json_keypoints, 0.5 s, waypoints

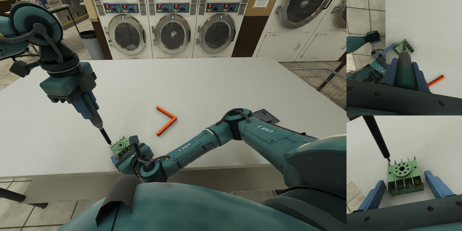R 408 79 21, 77 44 -46, 50 -87 0, 84. L 441 122 222, -1 0 -100, 92 -38 -1, 28. Base. Head -17 46. Camera 106 -24 485, 66 -21 -72, -30 -95 0
{"right": {"points": [316.1, 25.4, 76.5, 382.3, 123.6, 21.0, 434.2, 33.8, 21.0]}, "left": {"points": [441.5, 121.4, 341.9, 462.9, 112.6, 221.7, 418.2, 131.1, 222.2]}, "base": [0.0, 0.0, 0.000], "head": [-0.305, 0.801]}

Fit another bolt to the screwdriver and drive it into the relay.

{"right": {"points": [315.8, 25.2, 76.6, 382.0, 123.4, 21.2, 433.9, 33.6, 21.2]}, "left": {"points": [441.6, 121.6, 325.3, 449.8, 118.4, 205.2, 431.4, 126.2, 205.5]}, "base": [0.1, 0.1, 0.000]}
